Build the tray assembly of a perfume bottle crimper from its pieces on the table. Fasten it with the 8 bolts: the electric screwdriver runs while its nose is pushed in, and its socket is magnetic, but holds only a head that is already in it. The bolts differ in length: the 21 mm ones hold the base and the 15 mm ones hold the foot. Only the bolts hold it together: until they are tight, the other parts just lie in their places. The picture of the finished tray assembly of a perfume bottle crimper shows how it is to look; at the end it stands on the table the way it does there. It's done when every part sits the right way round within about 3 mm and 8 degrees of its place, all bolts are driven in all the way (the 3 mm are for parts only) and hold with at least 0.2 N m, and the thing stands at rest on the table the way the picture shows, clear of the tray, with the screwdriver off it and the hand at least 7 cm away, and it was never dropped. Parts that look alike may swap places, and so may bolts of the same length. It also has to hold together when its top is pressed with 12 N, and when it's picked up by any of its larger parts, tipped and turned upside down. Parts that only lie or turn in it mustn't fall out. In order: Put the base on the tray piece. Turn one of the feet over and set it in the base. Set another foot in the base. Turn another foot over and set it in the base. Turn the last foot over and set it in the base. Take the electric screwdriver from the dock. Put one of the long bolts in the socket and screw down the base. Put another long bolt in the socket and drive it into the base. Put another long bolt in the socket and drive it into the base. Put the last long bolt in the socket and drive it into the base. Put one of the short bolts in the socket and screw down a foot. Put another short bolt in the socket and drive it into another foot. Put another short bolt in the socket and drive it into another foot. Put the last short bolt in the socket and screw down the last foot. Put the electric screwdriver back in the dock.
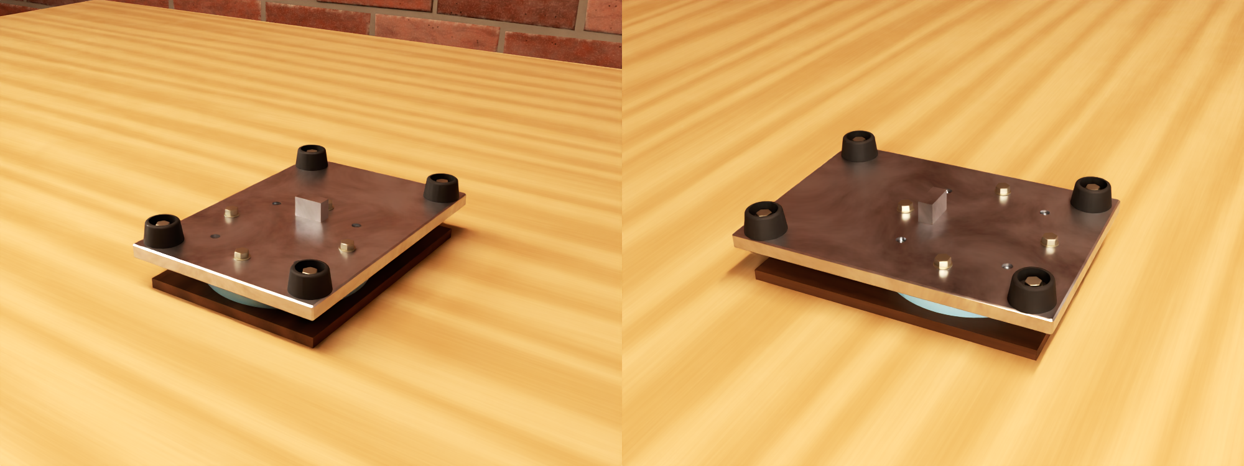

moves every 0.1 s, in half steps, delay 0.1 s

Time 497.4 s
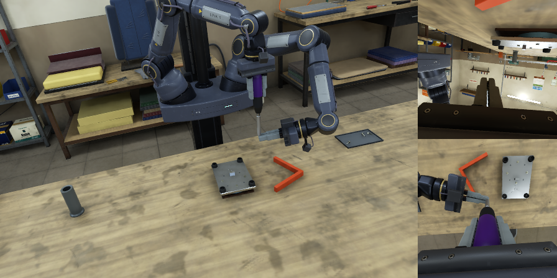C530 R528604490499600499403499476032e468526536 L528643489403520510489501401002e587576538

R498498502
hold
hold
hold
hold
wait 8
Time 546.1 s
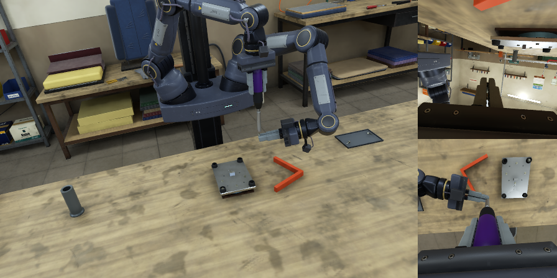C530 R528601489499600499403499476032e467526536 L528643489402519511489501401003e585576536

R494518501 L498496502
R496514501
R496516501
R496514501
R496512501 L498492502
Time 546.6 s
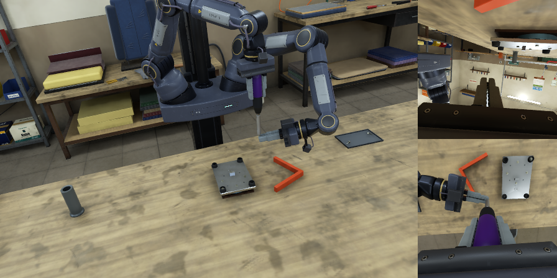C530 R528605489500600499403499476032e467526535 L528644489403520511489501401003e585575536

hold
R496506501
R496500501
R496496499
R498496500
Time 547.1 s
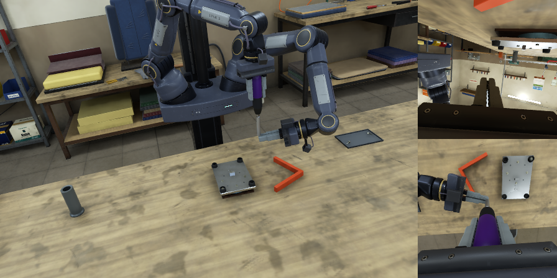C530 R528605489500600499403499476032e467526535 L528643489403519511489501401003e585575536

R498498502
R496498501
hold
hold
hold
